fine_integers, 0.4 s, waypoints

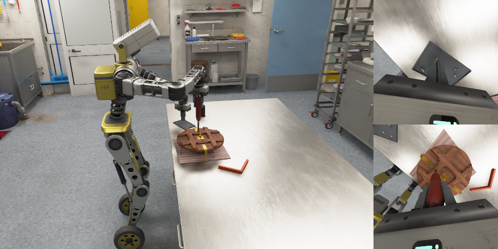R 462 -103 264, 0 0 -100, 87 -50 0, 31. L 402 242 31, 0 -1 -100, 79 -62 1, 2. Base. Camera 214 -1779 926, 10 90 -42, 99 -11 -1
46239,-10313,26404,-27165,-15730,-13,3080,40152,24173,3085,28133,13639,-42,172,0,0,0

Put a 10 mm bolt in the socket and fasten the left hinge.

46253,-10359,25754,-27158,-15731,-38,0,40715,20850,6111,28022,7300,-546,0,-4,0,0
